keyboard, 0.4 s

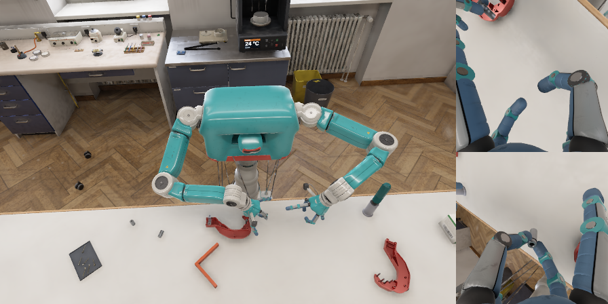R 117 1050 561, 61 79 0, -68 52 52, 7, tips 0 -10 123, 81 0 119, 0 11 124, -81 0 119. L 289 1028 551, -48 88 -1, -1 0 100, 25, tips 0 19 111, 97 0 108, 0 -19 111, -94 0 111. Base. Camera 1930, -3 74 67, 100 4 0

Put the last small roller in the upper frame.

R> a35 f12 w20 k8 q15 j20 x7 L> d58 r6 w6 l21 x1
